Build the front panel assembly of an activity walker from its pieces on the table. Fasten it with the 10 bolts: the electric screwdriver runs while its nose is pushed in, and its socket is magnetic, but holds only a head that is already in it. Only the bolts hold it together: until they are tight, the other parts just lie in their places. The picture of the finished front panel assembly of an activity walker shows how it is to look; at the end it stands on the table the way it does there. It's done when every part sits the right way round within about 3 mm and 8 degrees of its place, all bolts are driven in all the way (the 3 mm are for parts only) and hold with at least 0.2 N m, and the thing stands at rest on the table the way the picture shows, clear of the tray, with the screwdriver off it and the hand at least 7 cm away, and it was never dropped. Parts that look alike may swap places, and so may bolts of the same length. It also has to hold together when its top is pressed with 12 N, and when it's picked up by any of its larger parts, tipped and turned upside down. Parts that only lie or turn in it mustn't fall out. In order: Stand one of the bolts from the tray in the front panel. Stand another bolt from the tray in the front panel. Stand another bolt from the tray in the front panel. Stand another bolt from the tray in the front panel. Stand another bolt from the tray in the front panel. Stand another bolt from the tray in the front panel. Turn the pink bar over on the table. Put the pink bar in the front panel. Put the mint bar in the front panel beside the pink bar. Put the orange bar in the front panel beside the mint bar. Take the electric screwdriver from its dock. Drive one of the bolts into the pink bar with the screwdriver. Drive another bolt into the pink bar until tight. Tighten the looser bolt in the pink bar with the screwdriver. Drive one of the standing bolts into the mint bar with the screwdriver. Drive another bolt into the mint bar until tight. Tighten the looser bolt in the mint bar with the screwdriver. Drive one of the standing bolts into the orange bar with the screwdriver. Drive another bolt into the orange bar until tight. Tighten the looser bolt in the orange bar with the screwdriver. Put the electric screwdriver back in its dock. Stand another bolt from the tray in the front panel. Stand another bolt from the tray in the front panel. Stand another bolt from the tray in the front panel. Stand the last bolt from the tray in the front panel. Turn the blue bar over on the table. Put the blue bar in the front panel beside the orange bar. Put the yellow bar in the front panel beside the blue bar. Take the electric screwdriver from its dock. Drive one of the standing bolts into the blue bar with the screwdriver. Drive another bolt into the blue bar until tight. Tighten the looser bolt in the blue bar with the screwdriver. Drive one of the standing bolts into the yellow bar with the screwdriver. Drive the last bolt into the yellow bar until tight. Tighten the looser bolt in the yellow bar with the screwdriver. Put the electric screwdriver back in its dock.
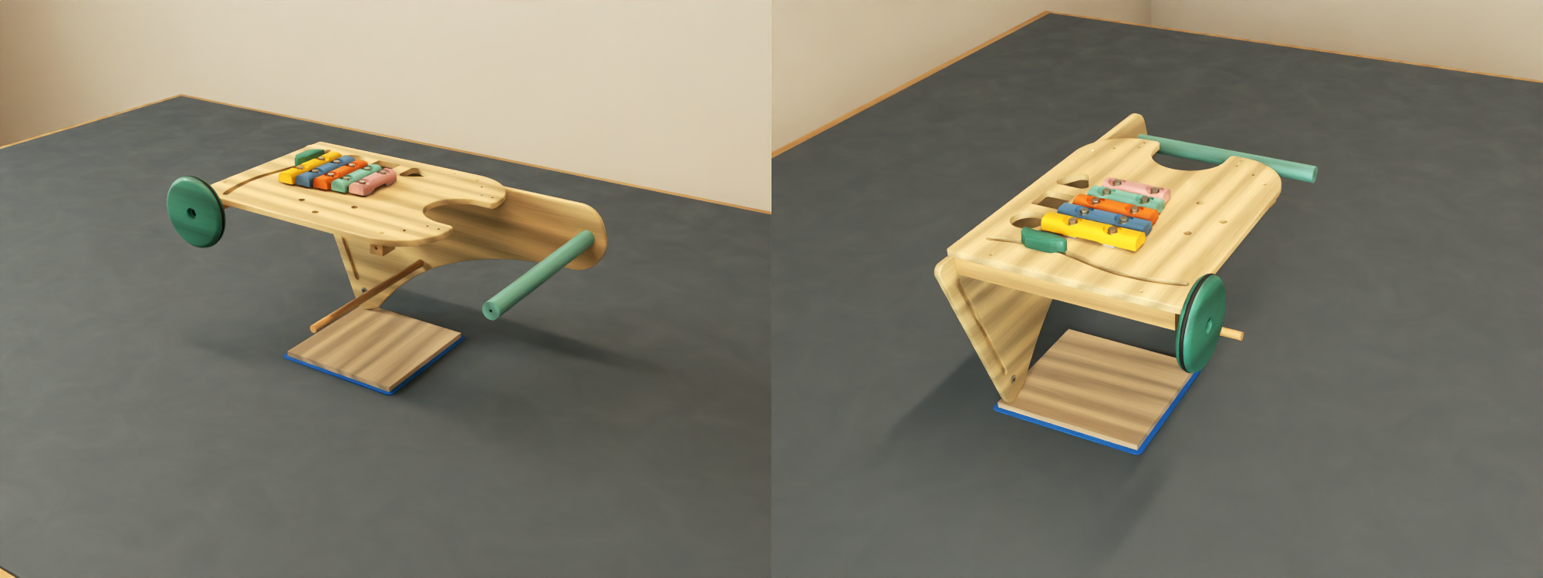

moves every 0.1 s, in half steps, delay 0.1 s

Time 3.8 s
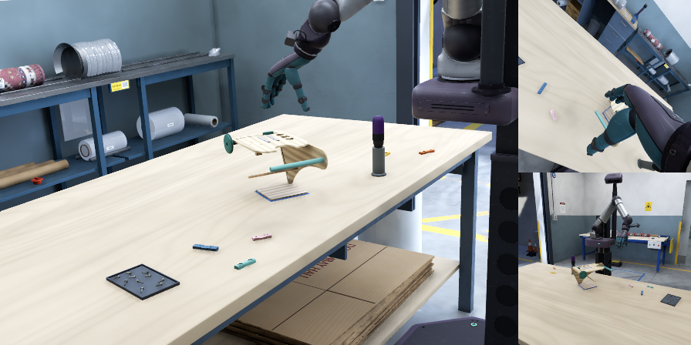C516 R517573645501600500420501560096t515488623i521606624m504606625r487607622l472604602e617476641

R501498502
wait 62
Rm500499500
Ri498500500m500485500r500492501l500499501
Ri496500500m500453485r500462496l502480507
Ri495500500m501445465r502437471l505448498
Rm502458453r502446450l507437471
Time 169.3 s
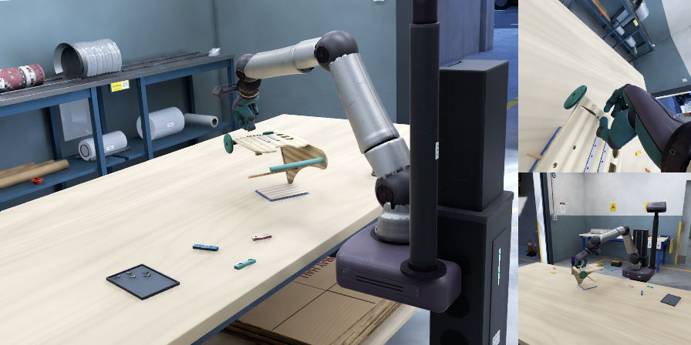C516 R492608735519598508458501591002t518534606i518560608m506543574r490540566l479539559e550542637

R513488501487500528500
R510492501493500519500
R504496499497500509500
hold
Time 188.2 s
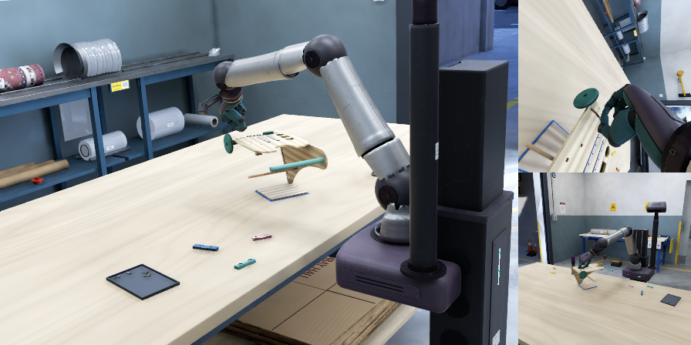C516 R487608731544587524450501587000t518540606i519552608m506545563r490543556l478542551e542544634

hold
hold
hold
hold
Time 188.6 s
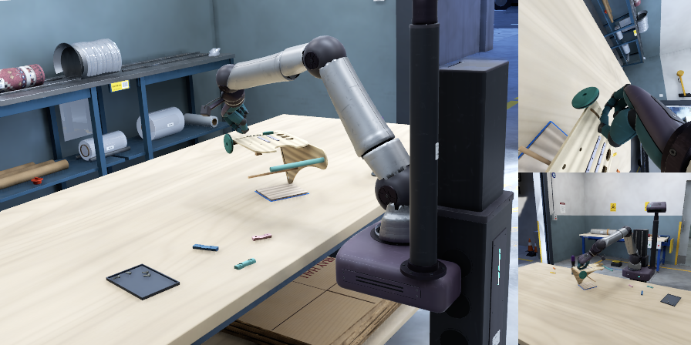C516 R488609733544587524450501587000t518540606i519552608m506545563r490543556l478542551e542545634

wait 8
R502500499
R502506499
R502510499
R500512500
R500510500
R500510500
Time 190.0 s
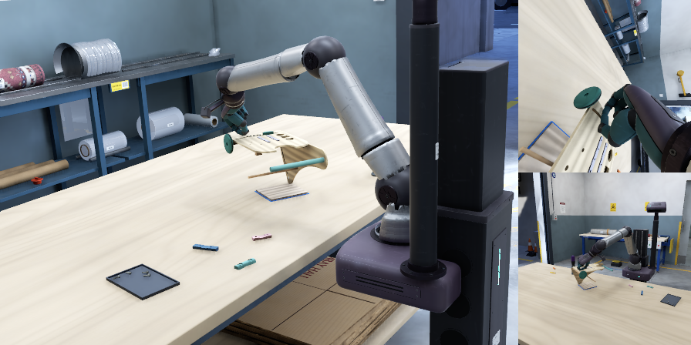C516 R487611733544587524450501587000t518540606i519552608m506545563r490543556l478542551e541545635

R502506499
hold
hold
hold
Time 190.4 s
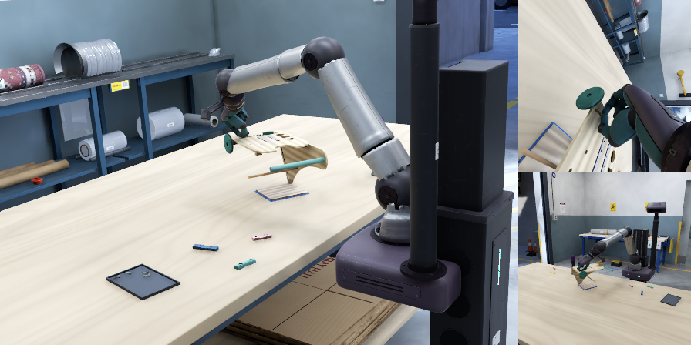C516 R487612733544587524450501587000t518540606i519552608m506545563r490543556l478542551e541545635

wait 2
Rt502514491
Rt501510494i503488491
Rt500503499i501496498
Rt500499500i500501500
Rt500496500i500504500
hold
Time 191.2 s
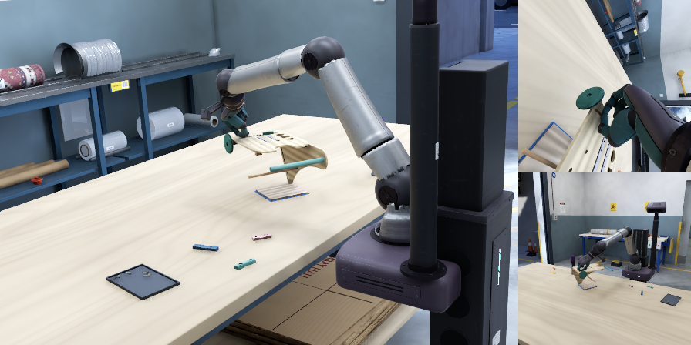C516 R487612733544587524450501587000t518540607i519552608m506545563r490543556l478542551e541545635

Rt500498500i499504500m500500502r500499501l500499501
Rm500499506r500497503l501498503
Rr500498506l500498505
Rt500498500i500503500m500500503
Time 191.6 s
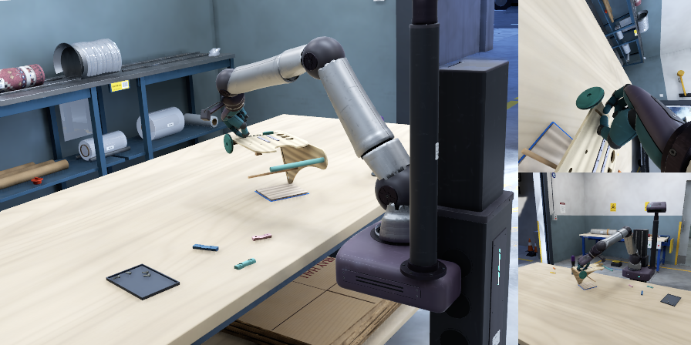C516 R487612733544587524450501587000t518537606i518557608m506544566r490541558l479540553e541545635

Rm500498504r500500503
Rm500498504r500500502l501500502
Rm500499504r500500502
Rt500499500r500500502
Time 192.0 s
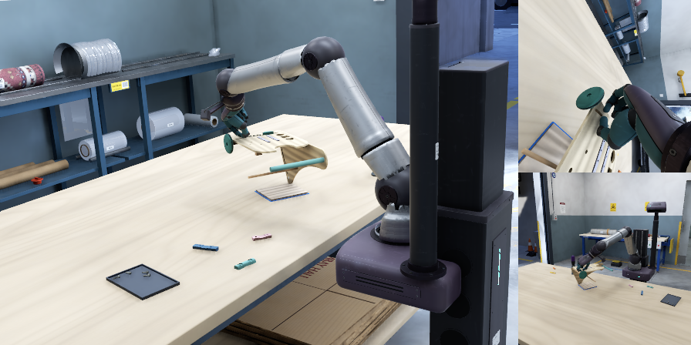C516 R487612733544587524450501587001t518535606i518560608m506542572r490540563l479539557e541545635

R502492499r500500502l500500502
R504486499498500504500m500501501r500500502
R508482502493500514500m500501501r500500502l500500502
R515482505484500527500m500501501
R519482507480500535500m500501501
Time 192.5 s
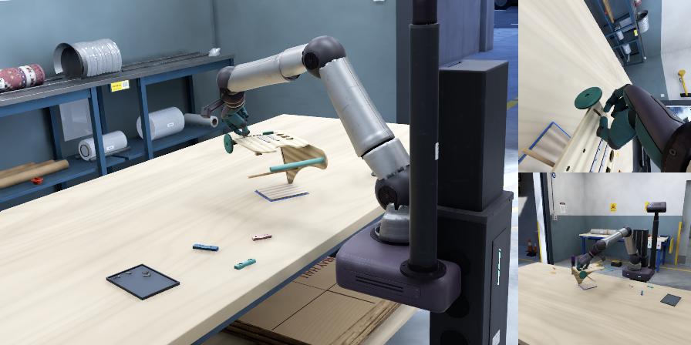C516 R488610733540589522450501587002t518534606i518560608m506543573r490540566l479539559e544544635

R519484507478500539500
R519484507478500539500
R518484505479500538500
R516484506478500536500
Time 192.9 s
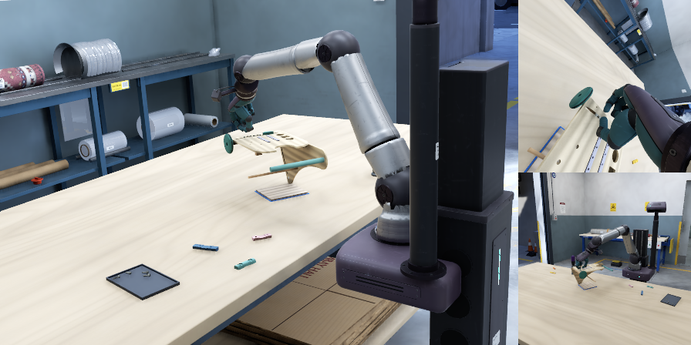C516 R489609733522597511450501587003t518534606i518560608m506544574r490540566l479539560e551542638

R515484505482500534500
R511490505487500523500
R507494503493500514500
hold
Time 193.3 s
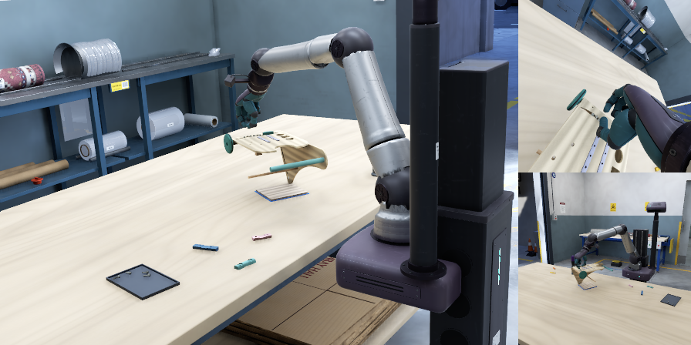C516 R491606734503600501450501587003t518534606i518560608m506544574r490540566l479539560e559542640

hold
hold
hold
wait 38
B496496500
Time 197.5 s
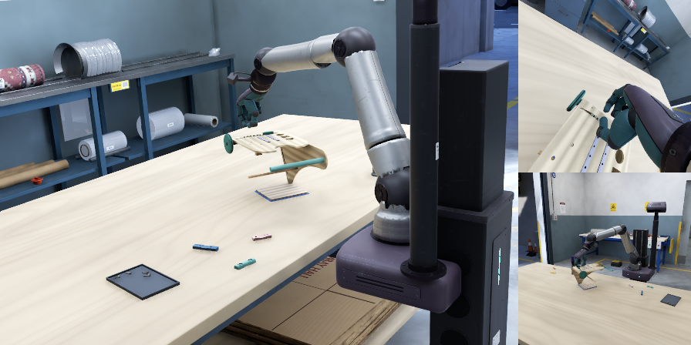C516 R491606734500600499450501587003t518534606i518560608m506544574r490540566l479539560e560542641

B486489500
B474479501
B464470501
B458464502
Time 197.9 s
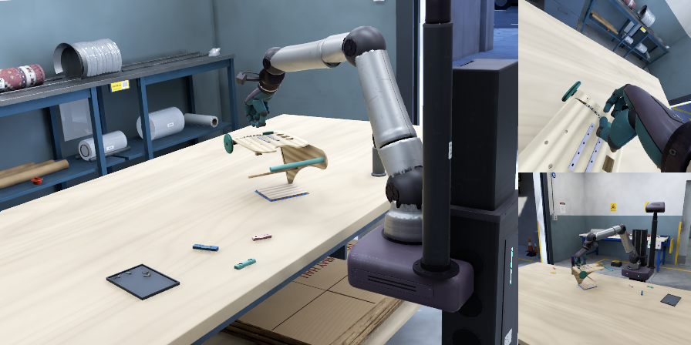C516 R500606734500600499450501586003t518534606i518560608m506544574r490540566l479539560e567541641

R503500501 B456463502
B458465502
B465471501
B476480500
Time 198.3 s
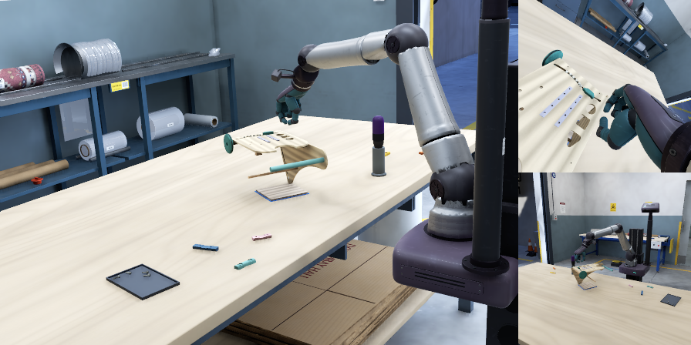C516 R526606735500600499449501586003t518534606i518560608m506544574r490540566l479539560e595542642

B488490500
hold
hold
hold
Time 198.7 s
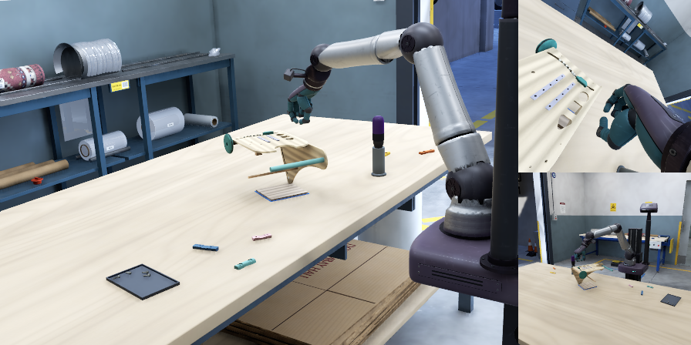C516 R529606735500600499449501586003t518534606i518560608m506544574r490540566l479539560e599542642

hold
hold
hold
hold
